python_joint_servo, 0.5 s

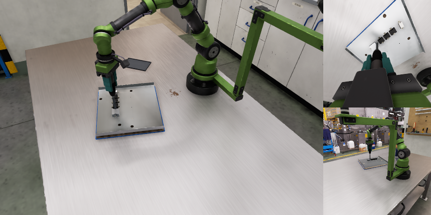R joints -2 29 -2 84 -21 79 22, 471 4 157, 0 0 -100, -71 -70 0, 30. Camera 634 802 752, -33 -66 -67, -90 44 0
arm.servo_j([-0.037, 0.513, -0.042, 1.468, -0.363, 1.377, 0.389])
arm.gripper.move(0.030)

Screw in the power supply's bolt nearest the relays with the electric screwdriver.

arm.servo_j([-0.036, 0.516, -0.041, 1.477, -0.357, 1.360, 0.394])
arm.gripper.move(0.000)
